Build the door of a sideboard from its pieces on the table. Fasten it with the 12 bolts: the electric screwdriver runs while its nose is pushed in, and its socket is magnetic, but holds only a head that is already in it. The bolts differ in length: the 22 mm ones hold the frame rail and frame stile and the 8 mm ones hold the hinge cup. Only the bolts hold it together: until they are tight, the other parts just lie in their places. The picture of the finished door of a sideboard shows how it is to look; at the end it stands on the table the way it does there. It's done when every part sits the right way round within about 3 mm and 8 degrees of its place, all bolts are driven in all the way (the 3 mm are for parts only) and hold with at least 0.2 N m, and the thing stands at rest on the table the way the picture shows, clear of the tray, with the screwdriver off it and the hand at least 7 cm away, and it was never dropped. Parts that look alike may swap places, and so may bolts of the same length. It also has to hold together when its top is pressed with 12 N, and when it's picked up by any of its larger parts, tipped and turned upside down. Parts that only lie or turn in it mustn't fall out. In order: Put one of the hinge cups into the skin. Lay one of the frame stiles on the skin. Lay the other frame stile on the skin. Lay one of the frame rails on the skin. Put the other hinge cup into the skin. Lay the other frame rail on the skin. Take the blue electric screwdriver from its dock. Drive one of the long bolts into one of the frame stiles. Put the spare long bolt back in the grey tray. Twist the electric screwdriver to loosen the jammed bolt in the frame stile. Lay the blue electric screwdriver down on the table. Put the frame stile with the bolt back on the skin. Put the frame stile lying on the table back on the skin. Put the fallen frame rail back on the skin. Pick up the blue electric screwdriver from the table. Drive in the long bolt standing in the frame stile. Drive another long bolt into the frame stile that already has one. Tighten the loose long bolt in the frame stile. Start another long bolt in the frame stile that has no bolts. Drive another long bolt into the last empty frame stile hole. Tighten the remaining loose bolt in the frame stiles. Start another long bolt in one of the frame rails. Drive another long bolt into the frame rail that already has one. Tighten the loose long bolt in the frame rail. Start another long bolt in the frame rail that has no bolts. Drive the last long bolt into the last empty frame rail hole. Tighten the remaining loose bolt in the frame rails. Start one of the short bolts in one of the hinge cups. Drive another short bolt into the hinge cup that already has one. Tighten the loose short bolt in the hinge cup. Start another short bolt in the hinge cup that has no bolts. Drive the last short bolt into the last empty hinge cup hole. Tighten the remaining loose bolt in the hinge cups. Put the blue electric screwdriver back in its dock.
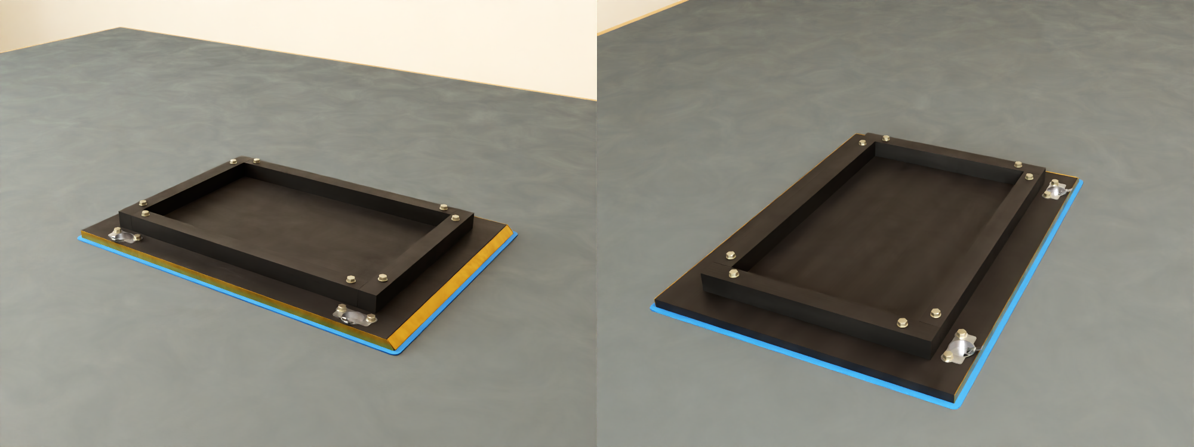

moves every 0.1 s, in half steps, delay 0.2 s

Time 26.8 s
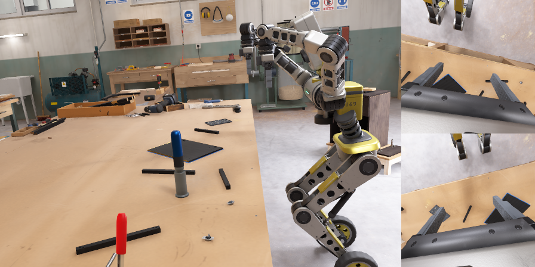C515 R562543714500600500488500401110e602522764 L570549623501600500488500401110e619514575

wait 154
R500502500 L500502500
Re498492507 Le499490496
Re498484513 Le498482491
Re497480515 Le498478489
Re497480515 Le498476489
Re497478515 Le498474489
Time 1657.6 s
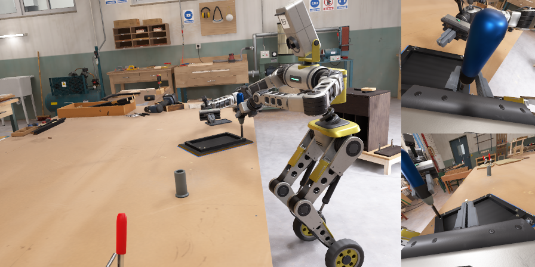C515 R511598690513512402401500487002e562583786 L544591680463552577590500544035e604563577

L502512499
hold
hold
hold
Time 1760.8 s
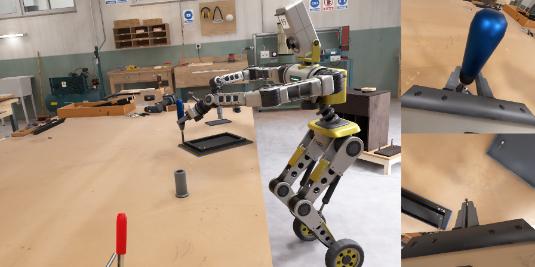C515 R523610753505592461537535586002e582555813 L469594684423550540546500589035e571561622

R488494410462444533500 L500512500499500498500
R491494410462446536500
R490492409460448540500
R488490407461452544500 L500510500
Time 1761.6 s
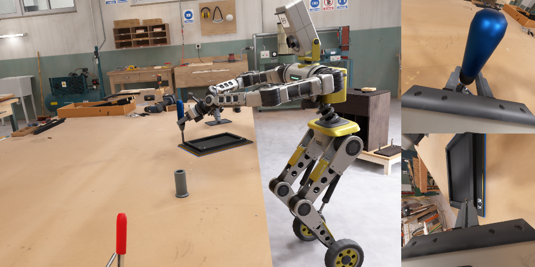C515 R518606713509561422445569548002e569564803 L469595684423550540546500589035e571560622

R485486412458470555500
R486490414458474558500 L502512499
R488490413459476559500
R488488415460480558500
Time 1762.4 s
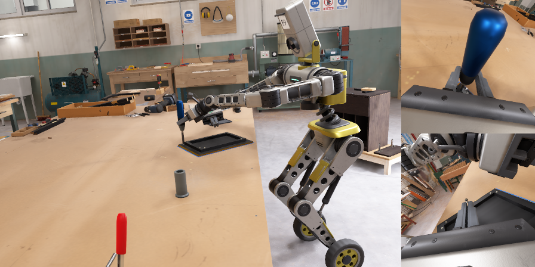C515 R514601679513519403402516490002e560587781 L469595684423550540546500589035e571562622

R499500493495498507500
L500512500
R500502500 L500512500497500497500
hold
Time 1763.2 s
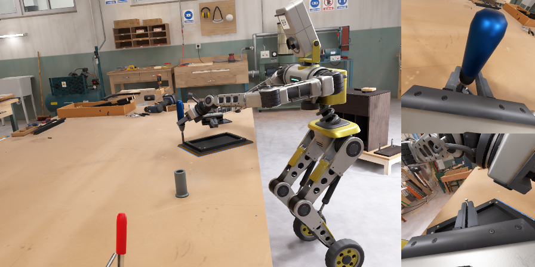C515 R513600673513512402401500487002e560591775 L468595684423550539546501589035e571562623

hold
L500512500
hold
hold
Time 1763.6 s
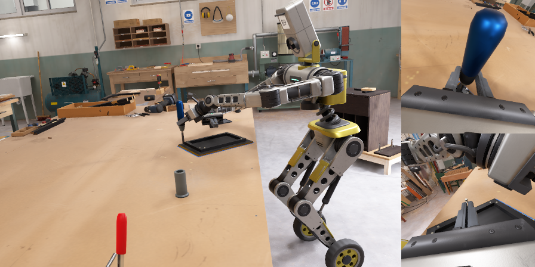C515 R513600673513512402401500487002e560591775 L468595684423550539546501589035e571562623

L502512499500500497500
hold
hold
hold
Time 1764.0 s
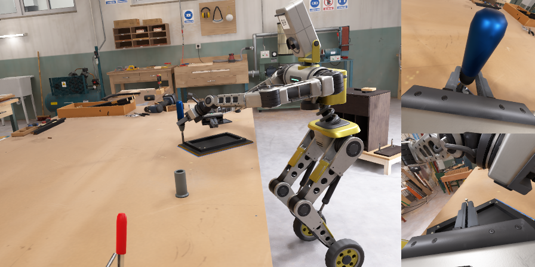C515 R513600673513512402401500487002e560591775 L468595684423550539545500589035e571562623

hold
hold
hold
hold
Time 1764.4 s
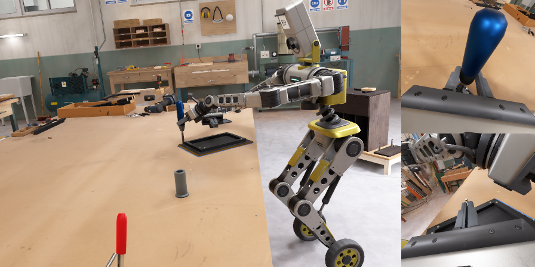C515 R513600673513512402401500487002e560591775 L468595684423550540546500589035e571562623

hold
hold
hold
hold
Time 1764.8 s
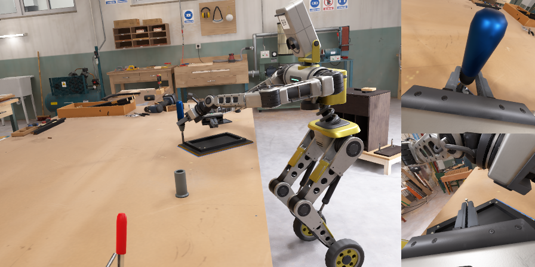C515 R513600673513512402401500487002e560591775 L468595684423550540546500589035e571562623

hold
hold
hold
hold
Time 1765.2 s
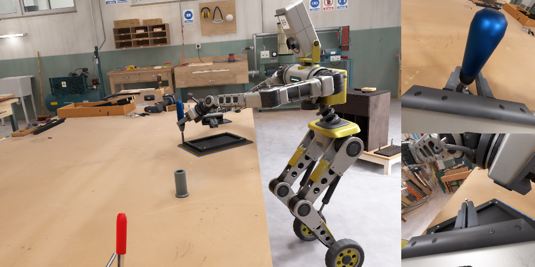C515 R513600673513512402401500487002e560591775 L468595684423550540546500589035e571562623

hold
hold
hold
hold
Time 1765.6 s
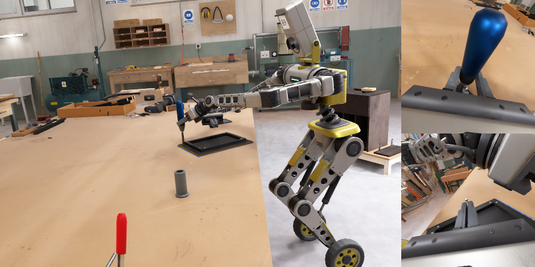C515 R513600673513512402401500487002e560591775 L468595684423550540546500589035e571562623

hold
hold
hold
hold
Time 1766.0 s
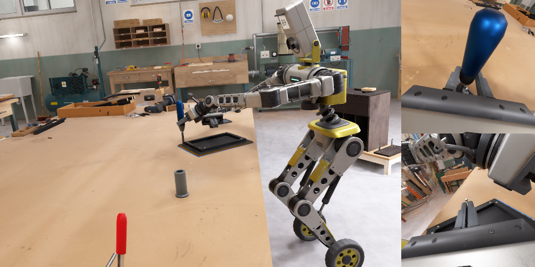C515 R513600673513512402401500487002e560591775 L468595684423550540546500589035e571562623

hold
hold
L502510499
L502506499
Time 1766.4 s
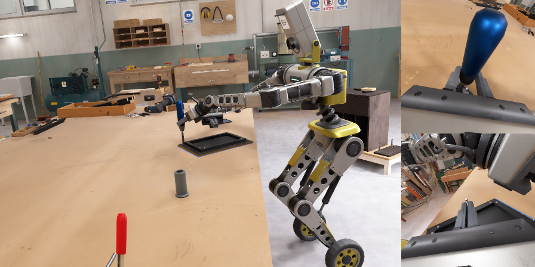C515 R513600673513512402401500487002e560591775 L468595684423550540546500589035e571562623

L503498500
L503490500
L503488500
L503486500
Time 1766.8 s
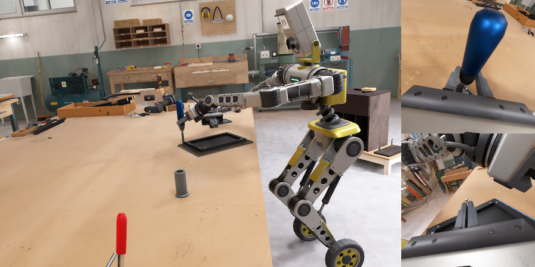C515 R513600673513512402401500487002e560591775 L468595684423550540546500589035e571561622

L503484500
hold
hold
hold
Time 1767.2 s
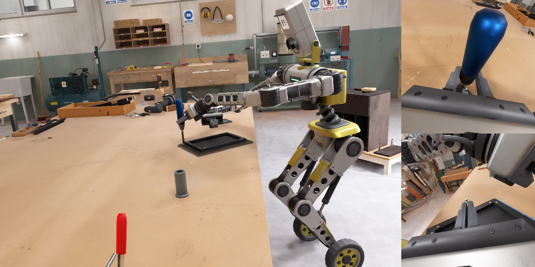C515 R513600673513512402401500487002e560591775 L469593684424551539546500589035e571561623

hold
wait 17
L500492500
L500486500
L504476502500502500500
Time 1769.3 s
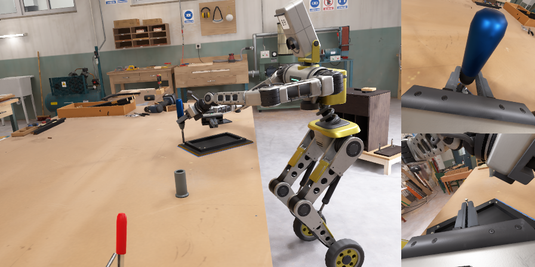C515 R513600673513512402401500487002e560591775 L469593684424552539546500589035e571560623

L511470504501506502500
L517470507501512502500
L522482510501516502500
L520496511503514503500
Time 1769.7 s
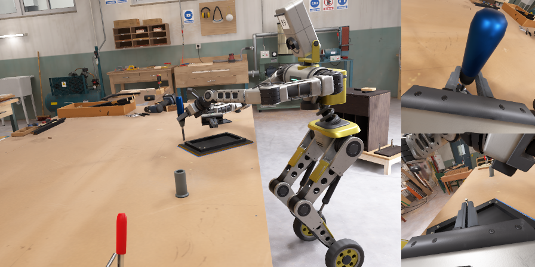C515 R513600673513512402401500487002e560591775 L469589684425551541548500588035e571558621

L516512510503512503500
L510516505
L504510502
L501506502
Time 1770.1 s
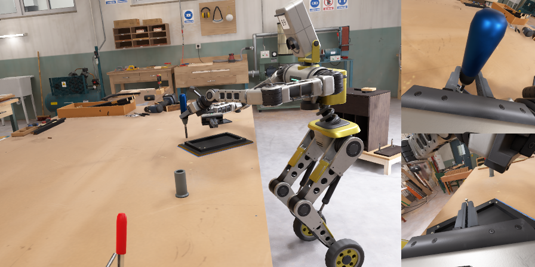C515 R513600673513512402401500487002e560591775 L473588686428550549556500583035e572559618

hold
L500500500500502500500
hold
hold
